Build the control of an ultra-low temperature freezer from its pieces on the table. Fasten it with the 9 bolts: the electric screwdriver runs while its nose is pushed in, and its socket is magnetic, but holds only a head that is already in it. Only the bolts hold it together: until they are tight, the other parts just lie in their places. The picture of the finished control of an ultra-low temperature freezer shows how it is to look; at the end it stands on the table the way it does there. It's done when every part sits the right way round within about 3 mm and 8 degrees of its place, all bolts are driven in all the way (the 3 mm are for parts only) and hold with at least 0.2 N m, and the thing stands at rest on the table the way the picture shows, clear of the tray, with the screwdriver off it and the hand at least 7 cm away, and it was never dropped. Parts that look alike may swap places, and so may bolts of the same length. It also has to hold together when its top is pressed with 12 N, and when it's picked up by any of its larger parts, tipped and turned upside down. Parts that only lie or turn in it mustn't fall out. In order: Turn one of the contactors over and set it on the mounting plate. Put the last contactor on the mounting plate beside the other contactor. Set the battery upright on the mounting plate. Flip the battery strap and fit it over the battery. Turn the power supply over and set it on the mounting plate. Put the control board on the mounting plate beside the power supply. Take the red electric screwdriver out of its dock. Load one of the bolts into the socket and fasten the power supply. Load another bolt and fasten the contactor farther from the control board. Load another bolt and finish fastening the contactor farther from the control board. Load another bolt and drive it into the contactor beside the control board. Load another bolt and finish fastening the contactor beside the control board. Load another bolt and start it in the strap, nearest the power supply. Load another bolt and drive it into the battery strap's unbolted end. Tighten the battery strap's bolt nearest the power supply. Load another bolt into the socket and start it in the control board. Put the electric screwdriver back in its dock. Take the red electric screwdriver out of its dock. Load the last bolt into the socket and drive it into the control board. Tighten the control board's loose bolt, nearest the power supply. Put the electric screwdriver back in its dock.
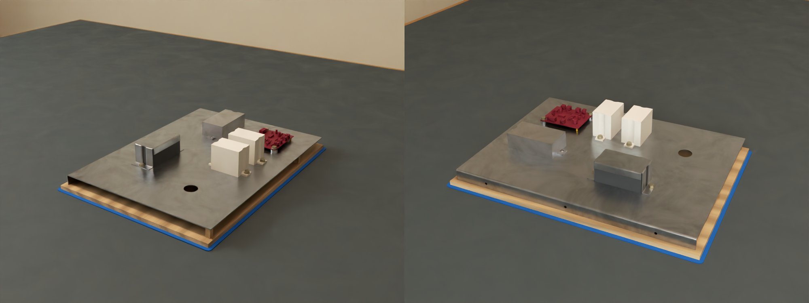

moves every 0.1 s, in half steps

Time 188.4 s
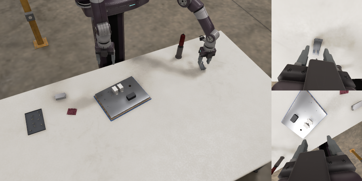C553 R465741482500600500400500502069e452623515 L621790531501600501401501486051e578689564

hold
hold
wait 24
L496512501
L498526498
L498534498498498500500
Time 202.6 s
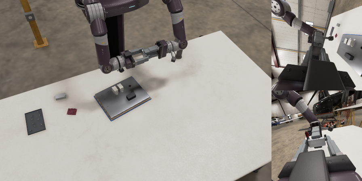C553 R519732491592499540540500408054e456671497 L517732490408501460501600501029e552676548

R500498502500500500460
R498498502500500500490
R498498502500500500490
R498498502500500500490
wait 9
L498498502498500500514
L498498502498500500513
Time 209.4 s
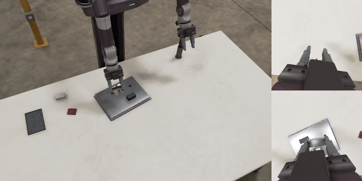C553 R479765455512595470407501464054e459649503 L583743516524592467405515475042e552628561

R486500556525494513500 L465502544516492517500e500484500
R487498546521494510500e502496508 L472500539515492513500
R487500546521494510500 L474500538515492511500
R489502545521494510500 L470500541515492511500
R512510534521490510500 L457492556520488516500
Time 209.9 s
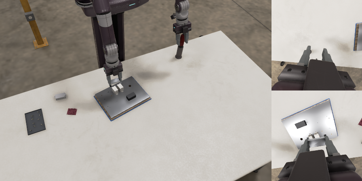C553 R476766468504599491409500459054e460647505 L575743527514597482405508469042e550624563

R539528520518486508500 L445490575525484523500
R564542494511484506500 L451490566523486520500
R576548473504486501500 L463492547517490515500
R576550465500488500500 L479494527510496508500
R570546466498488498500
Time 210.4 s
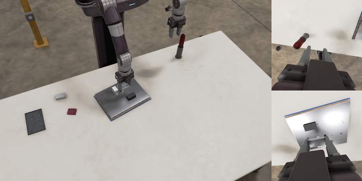C553 R492777465499600501415500448054e470666503 L565741541501600499408501460042e548620566

R550540477497492497500 L497498503502500502500
R526534488497496497500
R509520496
R502506500 L498498502
hold
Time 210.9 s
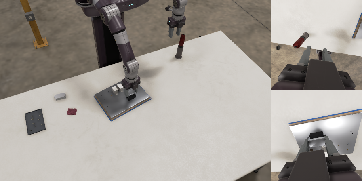C553 R499784462500600500417500444054e473678504 L565741542500600501408501460042e548620566

hold
hold
hold
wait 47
R498496500494500499500
R500494500485502499500
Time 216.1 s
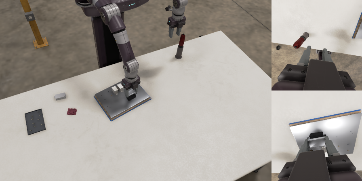C553 R499784461500600497417498444054e473677504 L565741542500600501408501460042e548620566

R501494504480502500500
R501494506480500500500
R501496506480498500500
R499498504482498500500
R501502504487498499500
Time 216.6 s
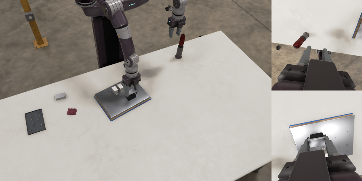C553 R500784462500598479417488445054e476671507 L565741542500600501408501460042e548620566

R501508504
R497508503
R496502499
R493498497
R493498497502500498500
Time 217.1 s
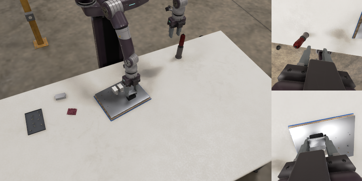C553 R499785462501598478417488445054e476672508 L565741542500600501408501460042e548620566

R494500499503500493500
R494502499506500490500
R494506499508500490500
R496508499508500488500
R498508500506500490500
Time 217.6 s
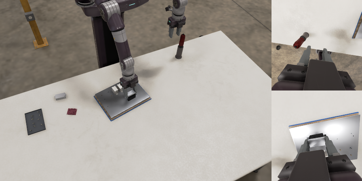C553 R498787461509598484417499445054e473673505 L565741542500600501408501460042e548620566

R500508502
R501510504
R503510505
R502508502
R502502500
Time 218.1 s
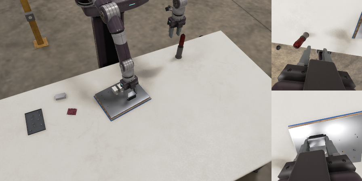C553 R499790462510598485417500445054e472676504 L565741542500600501408501460042e548620566

R502498498
R502498498502500500500
R502500498505500503500
R502500498510500508500
R500500500512500510500
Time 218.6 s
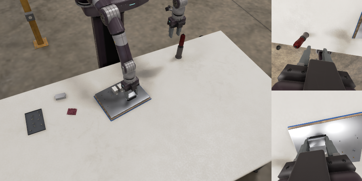C553 R500790461506599490417500445054e473679504 L565741542500600501408501460042e548620566

R502500498512500510500
R502502498512500508500
R498502500512500508500
R495502505509500504500
R494502510
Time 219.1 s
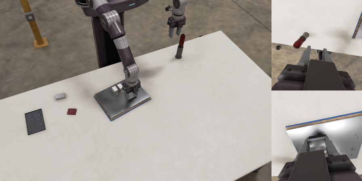C553 R500791461500600501417501445054e472687504 L565741542500600501408501460042e548620566

R494504510
R495504507
hold
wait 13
R498500500500500500514
R498500500500500500511
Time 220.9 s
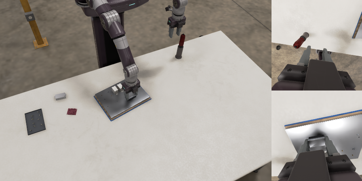C553 R499792462500600501417501445062e472687505 L565741542500600501408501460042e548620566

hold
hold
R498494502
R498482502
R498470502
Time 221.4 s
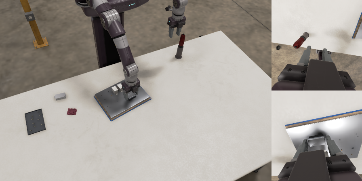C553 R499790462501600500417501445065e472685504 L565741542500600501408501460042e548620566

R500466502
R498472502
R498484502
hold
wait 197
R498496500
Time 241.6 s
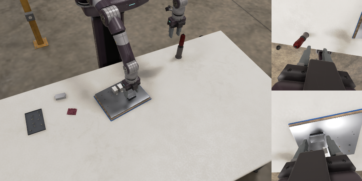C553 R499786462500600501417501445065e473680504 L565741542500600501408501460042e548620566

R498484500 L498486500
R498466500500500500503 L498472500500500500510
R478454501500510500500 L496468489500502500500
R447456503500524502495 L494472471500504500515
R421470503500538502500 L490494453500506500500
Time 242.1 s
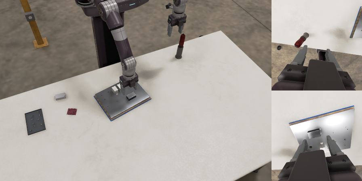C553 R494778462500600500412500452067e470669503 L565735539501600501408501461067e546617567

R402490501500546500495 L488522443500508500506
R394502501500550500500 L489532449500508500500
R394504502500552502500 L492524463498506498500
R393502505500552502500 L496512480
R393502505500552502497
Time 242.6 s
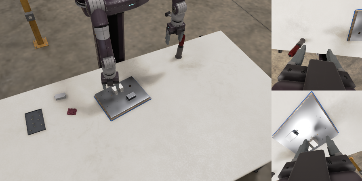C553 R467777462500600500400500496062e455661498 L563741527501600501406501466073e545624559

R392502503500552500507
R394504501500552500500
R394506501500552502500
R394506501500552502500
R394504502500552502500
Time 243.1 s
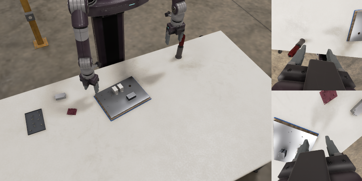C553 R438779463501600500410500544059e436659495 L562741527501600500406501466073e545624559

R395504504500552502496
R395504504500552502500
R393504505500552502495
R394504502500550502500
R396504502500550502500
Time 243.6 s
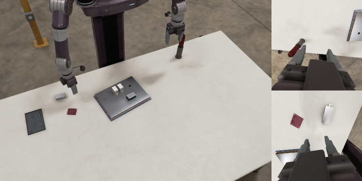C553 R410780464501600501441500581054e416661496 L562741527501600500406501466073e545624559

R402508503498548502500
R413512503498542502500
R439520501500530502500
R467534501500516502503
R488540501498506502500
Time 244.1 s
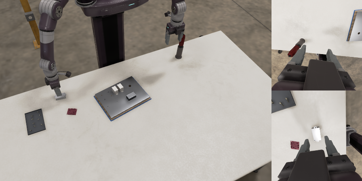C553 R391786465501600501470499595054e403669498 L562741527501600500406501466073e545624559

R496538501
R500524502498500500496
R500508502
hold
hold
hold
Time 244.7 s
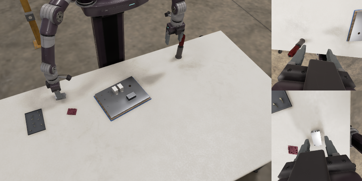C553 R390792464500600500470500596053e403674498 L562741527501600500406501466073e545624559

hold
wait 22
R500506502
R502520502
R503528503
R502528502
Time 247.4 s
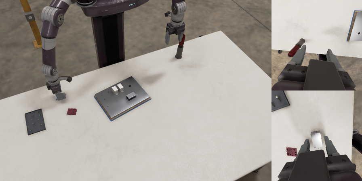C553 R391796464500600500470500596053e403678498 L562741527501600500406501466073e545624559

R503520503
hold
hold
hold
R500498502500502500460
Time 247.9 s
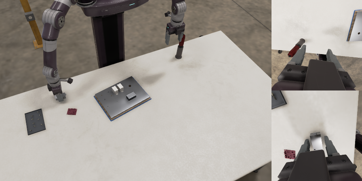C553 R391798464500600500470500596053e403681498 L562741527501600500406501466073e545624559

R500498502500502500460
R500498502500500500460
R500496502500498500490
R500496502500500500490
R500498502500500500490
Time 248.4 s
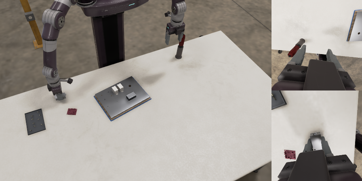C553 R391798464500600501471499596031e403681498 L562741527501600500406501466073e545624559

hold
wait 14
R500494502 L502500500
R500476502 L508502490496500499500
R504454501 L518504478490500494500
R515430505500496500500 L529506465484500491500
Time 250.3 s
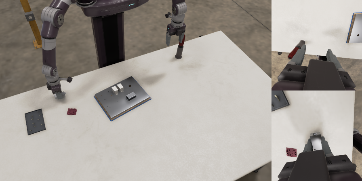C553 R391794464500600500471500596031e403677498 L564742524503600497406502466073e546625558

R532416505500492500500 L538508451477498489500
R560424505500486500500 L548508438472498484500
R585440506502480500500 L551508432470498482500
R596448508502476500500 L552504429467498481500
R596448508502474500500 L552500429467498481500e505534497
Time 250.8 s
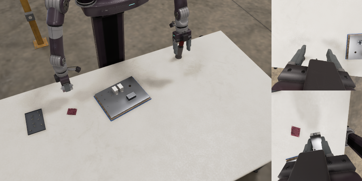C553 R408776465499600500457500590031e415657498 L576744507516595473407506464073e548631555

R590450511502476498500e561450499 L551494434467498481500e496550517
R584454510502478498500 L549490442467498481500e485566534
R576462490491484498500e551466501 L549484442467498479500e479580543
R568474457477488499500 L550480440465498479500e475598546
R561484423465494497500e540498493 L552472436462500475500e477606544
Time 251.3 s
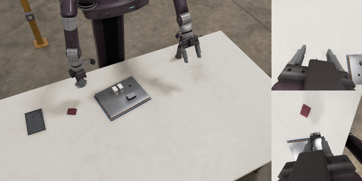C553 R429766461500600492442506581031e430647499 L589742488532578447409510460073e545649563

R553492405456500495500 L549472434459504472500e482616539
R548486391447504493500 L535460433461514470500e494584520
R549484393445504491500e525526493 L510468441467528468500
R555466394442502488500 L490462443471538469500
R562458399442502486500 L471472451478542474500
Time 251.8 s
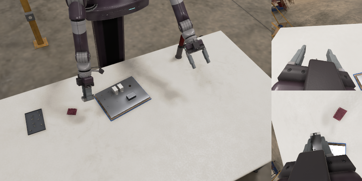C553 R443762433504586449445544571031e437652497 L594733470535548419406522473073e545665566

R567454414443498484500 L457486462483542477500
R574442425443490484500 L449486470486542481500
R586440444446478485500 L440490478488542484500
R600444468453464490500 L437492485489542486500
R607450493462452494500 L435496492489542486500
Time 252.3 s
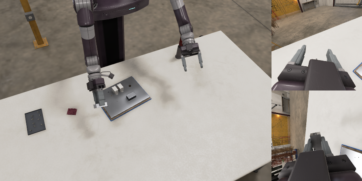C553 R464749415523552418445577533031e444658496 L580731462508533406407537505073e547668563

R612458515467446497500 L434500496491542488500
R612466533473442498500e511522506 L431500503492542490500
R606474547477442499500 L430502509492542491500
R599478560481442498500 L432504515492542493500
R593480570485442495500 L432502519493542495500
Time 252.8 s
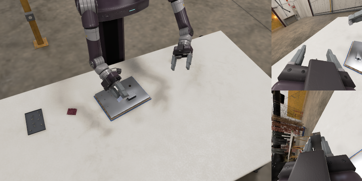C553 R493741423564533430441579484031e448661497 L562732463475527407419546536073e549671562

R585488580487442497500 L432506525493542495500
R578492587489442496500 L433506531493542497500
R568494596492442493500 L434506537494542499500
R559494602494444493500 L436506543492542502500
R550494606496444493500 L439506548492542502500
